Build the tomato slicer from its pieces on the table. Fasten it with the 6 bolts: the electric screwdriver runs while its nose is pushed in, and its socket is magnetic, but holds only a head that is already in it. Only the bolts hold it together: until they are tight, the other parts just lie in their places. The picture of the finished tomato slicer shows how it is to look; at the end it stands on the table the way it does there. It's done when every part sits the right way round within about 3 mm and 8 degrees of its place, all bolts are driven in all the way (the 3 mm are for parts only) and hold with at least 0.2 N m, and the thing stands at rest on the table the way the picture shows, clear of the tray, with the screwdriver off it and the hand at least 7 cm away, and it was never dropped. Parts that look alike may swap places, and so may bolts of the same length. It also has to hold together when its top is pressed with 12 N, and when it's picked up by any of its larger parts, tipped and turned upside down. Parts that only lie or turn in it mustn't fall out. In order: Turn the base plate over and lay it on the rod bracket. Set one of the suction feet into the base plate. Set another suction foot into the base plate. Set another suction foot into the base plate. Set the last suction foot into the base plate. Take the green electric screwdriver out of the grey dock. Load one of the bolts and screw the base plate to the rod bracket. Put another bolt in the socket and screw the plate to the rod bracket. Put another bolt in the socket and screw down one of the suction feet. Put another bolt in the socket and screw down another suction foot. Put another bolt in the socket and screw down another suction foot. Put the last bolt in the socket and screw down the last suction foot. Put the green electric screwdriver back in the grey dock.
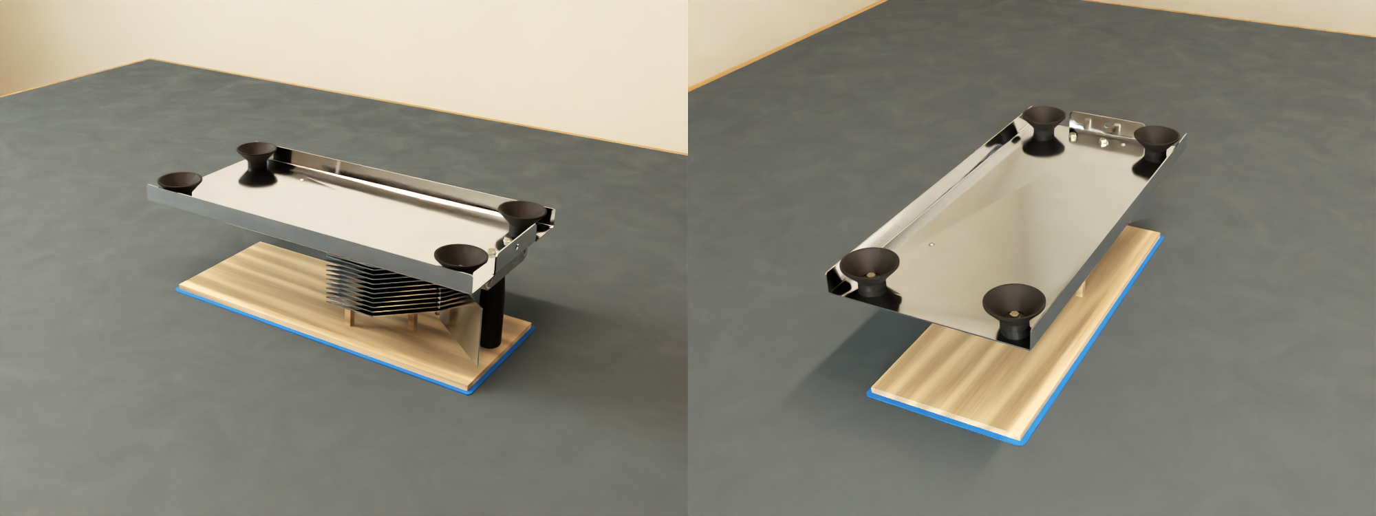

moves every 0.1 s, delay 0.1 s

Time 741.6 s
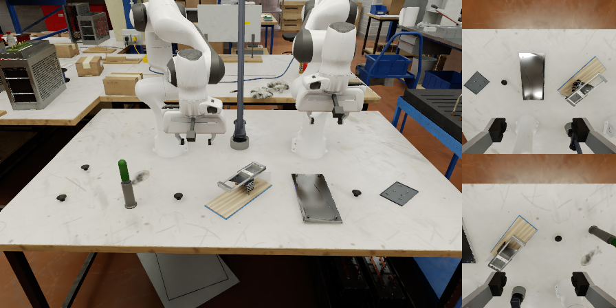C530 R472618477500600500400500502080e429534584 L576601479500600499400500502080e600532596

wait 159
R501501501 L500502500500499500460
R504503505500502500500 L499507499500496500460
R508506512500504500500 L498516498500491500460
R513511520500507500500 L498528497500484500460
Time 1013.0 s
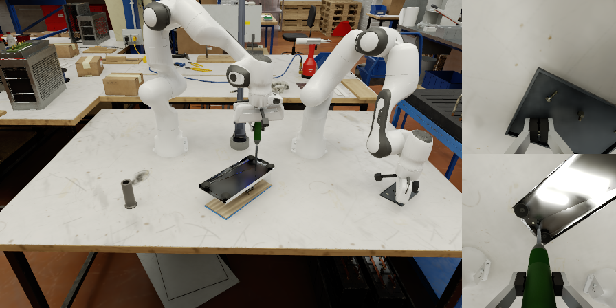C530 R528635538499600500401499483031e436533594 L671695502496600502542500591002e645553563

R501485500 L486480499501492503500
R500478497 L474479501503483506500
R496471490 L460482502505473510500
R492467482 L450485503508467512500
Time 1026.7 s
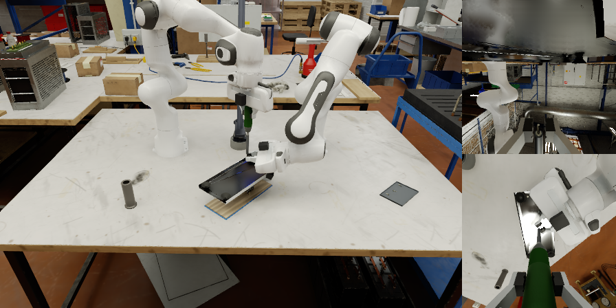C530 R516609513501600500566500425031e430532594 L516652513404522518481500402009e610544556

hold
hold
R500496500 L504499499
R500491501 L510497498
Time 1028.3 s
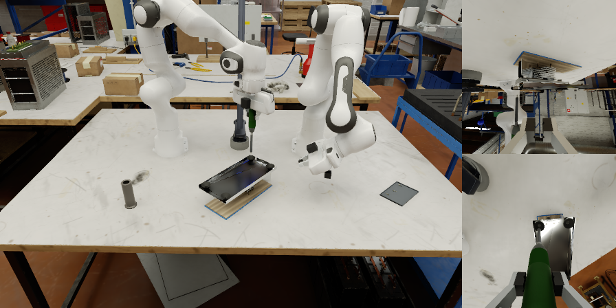C530 R522624542500600500567500426031e425532601 L570660512419557515480497402009e606535575

L553515500497501485500
R500499500 L553514501497501484500
L553513501496500484500
L553513502496500485500
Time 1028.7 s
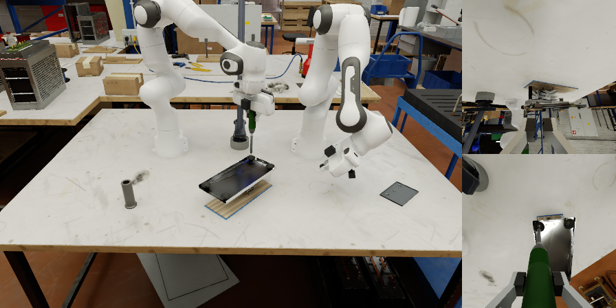C530 R522625542500600500567500426031e426532601 L593666512433573513478497402009e608535577

L554515502497501485500
L553517502497501485500
L553516502497501484500
L553516503497501484500
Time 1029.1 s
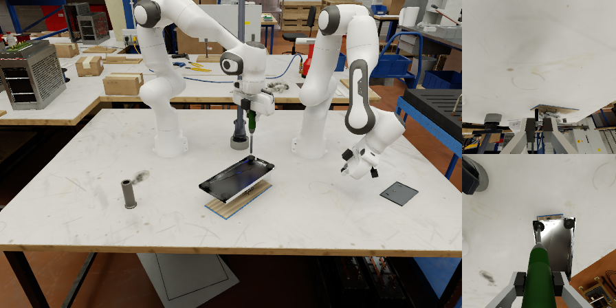C530 R522625542500600500567500426031e426532601 L615672513450586509477497403009e612535577

L553515502496501484500e520504497
L553515501496501485500
L553514501496501485500
L553514501497500485500
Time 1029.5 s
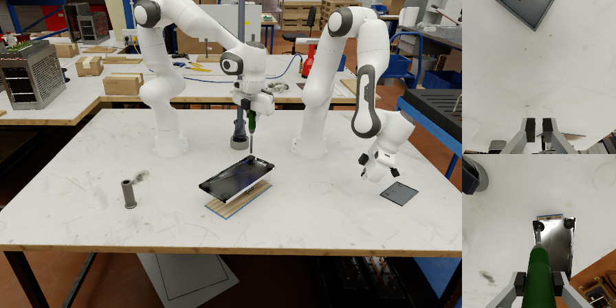C530 R522625542500600500567500426031e426532601 L638678514469595506474497403009e620537575

L554514500497500484500
L555514498496501484500
L552513498496501485500
L547512499497501487500
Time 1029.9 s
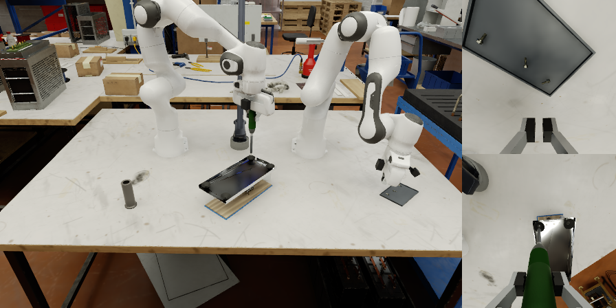C530 R522625542500600500567500426031e426532601 L661684514490600501473499404009e629541572

L536509500498501489500
L525507500498500492500
L514504499
L507502499499500498500
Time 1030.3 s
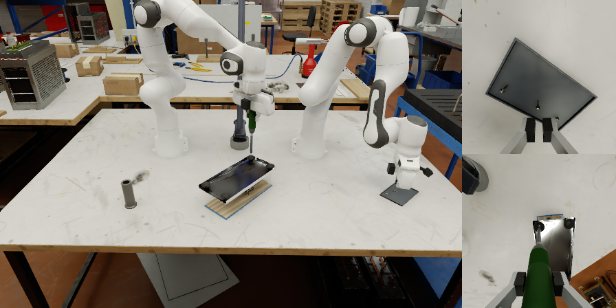C530 R522625542500600500567500426031e426532601 L675687514503600499472500404009e635545568

L502500499
hold
hold
hold
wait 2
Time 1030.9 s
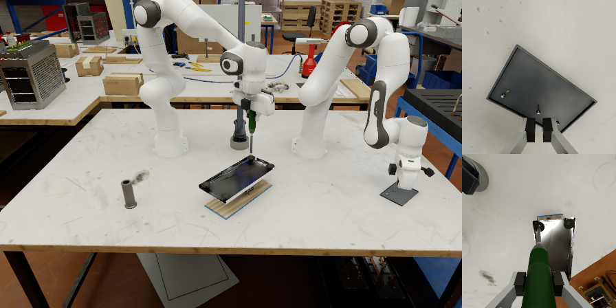C530 R522625542500600500567500426031e426532601 L676687513504600498472499404009e635545568

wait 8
R500500500
R500502500
R500504501
R500505500
R500505500
R500505499
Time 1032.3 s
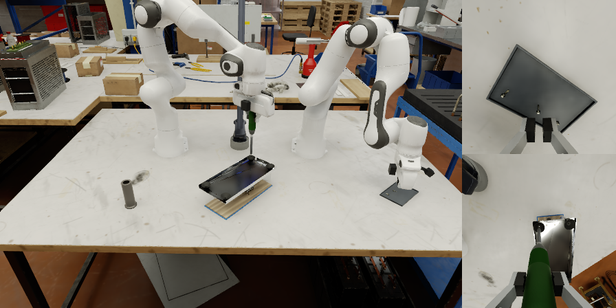C530 R522627542500600500567500426031e426532600 L676687513504600498472499404009e635545568

R500505499
R501505499
R501505500
R501503500
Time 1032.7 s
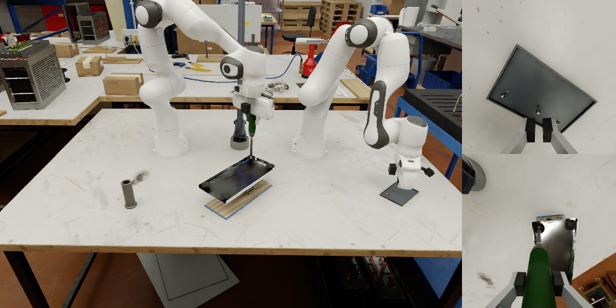C530 R522629542500600500567500426031e428532599 L676687513504600498472499404009e635545568

R500502500
R500501500
R500501500
R500501500
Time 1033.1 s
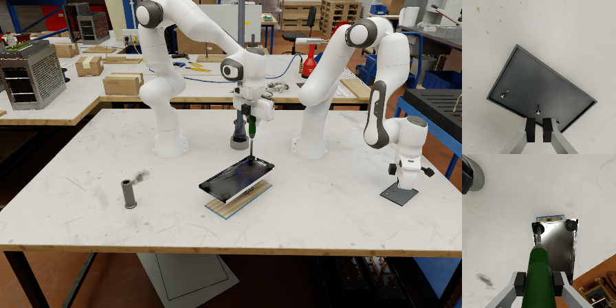C530 R522631542500600500567500426031e428532599 L676687513504600498472499404009e635545568

R500501500
R500501500
hold
R500500500
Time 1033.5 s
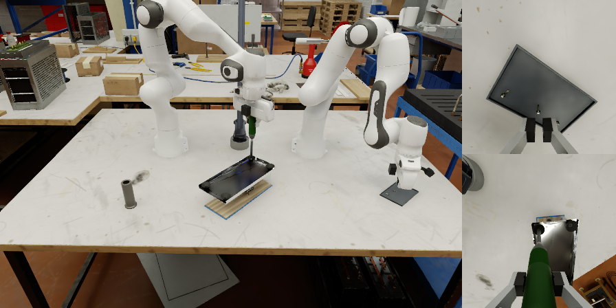C530 R522631542500600500567500426031e429532599 L676687513504600498472499404009e635545568

R500500500
R500500501
R500500501
R500500501
hold
